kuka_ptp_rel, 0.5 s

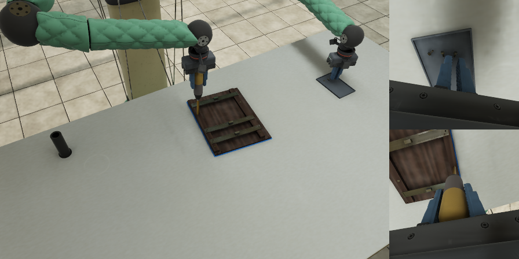R joints 76 33 -100 111 -108 79 -92, 649 -34 188, 0 -1 -100, -13 -99 1, 35. L joints 23 50 -27 77 54 -84 -15, 745 620 28, 0 0 -100, 37 93 0, 10. Torso joints 844. Base. Camera 1433 -460 966, -58 30 -76, 47 88 -1

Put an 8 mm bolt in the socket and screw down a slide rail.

R: PTP_REL {A1 0.00, A2 -0.03, A3 0.00, A4 -0.05, A5 0.02, A6 0.01, A7 -0.02}
R: GRIP(25.3)
L: PTP_REL {A1 0.02, A2 -0.69, A3 -0.33, A4 -1.32, A5 -0.45, A6 0.94, A7 -0.54}
L: GRIP(9.9)
